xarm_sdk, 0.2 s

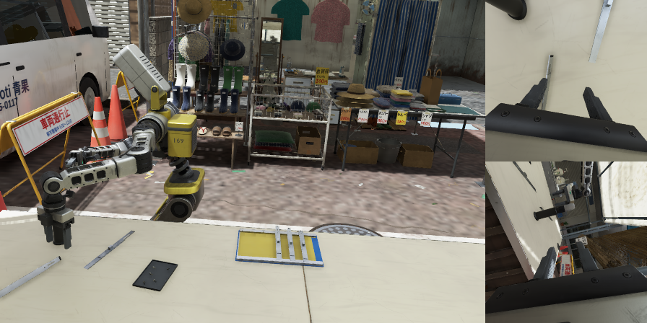R 387 211 912, -12 99 1, 2 0 100, 40. L 202 700 869, 0 0 -100, -93 38 0, 70. Base. Camera -431 1839 1608, 4 -94 -34, -100 -6 5
right.set_servo_cartesian([387.5, 210.9, 911.5, 89.7, -0.9, -173.1])
right.set_gripper_position(312)
left.set_servo_cartesian([201.9, 700.4, 869.3, -179.8, -0.1, -112.3])
left.set_gripper_position(538)
base.move(0.0, 0.0, 0.0)

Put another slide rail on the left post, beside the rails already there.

right.set_servo_cartesian([387.3, 211.3, 911.5, 89.7, -0.9, -173.2])
left.set_servo_cartesian([201.7, 700.5, 869.3, -179.7, -0.1, -112.3])
base.move(17.4, 0.0, 0.0)
